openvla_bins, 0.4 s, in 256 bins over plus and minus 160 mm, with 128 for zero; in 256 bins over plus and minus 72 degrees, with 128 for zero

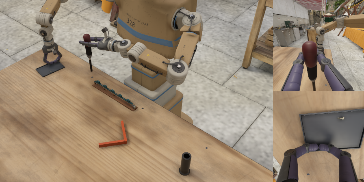R -509 -169 1953, 1 74 67, -85 36 -39, 0, tips 0 -9 130, 0 8 131. L -243 -262 1598, -82 -27 50, 56 -58 59, 16, tips 0 -6 151, 0 -39 157. Base. Camera 1178, -1 -74 -67

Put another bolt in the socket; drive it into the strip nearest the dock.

124 130 123 128 128 128 1 128 128 128 128 128 128 128 128 128 128 128 128 3 128 128 128 128 128 128 128 128 128
